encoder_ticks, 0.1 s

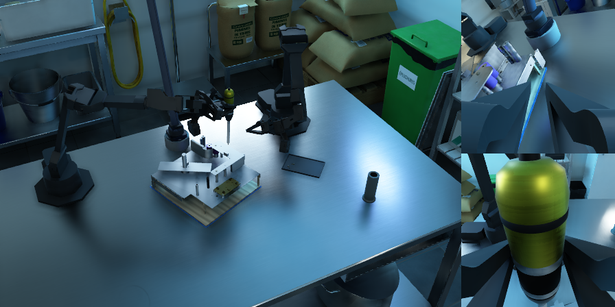R joints 60 20 70 57 40 116, 276 115 320, -8 93 -35, 100 9 1, 34. L joints 20 0 136 62 83 9, 205 227 128, -53 -74 -41, -55 67 -50, 13. Camera 1635 -504 1308, -71 32 -63, 42 91 -1
2725,2276,2841,2698,2508,3366,34,2276,2053,3593,2758,2992,2150,13

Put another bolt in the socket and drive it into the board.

2659,2260,2884,2749,2535,3299,29,2282,2038,3581,2686,2969,2035,13
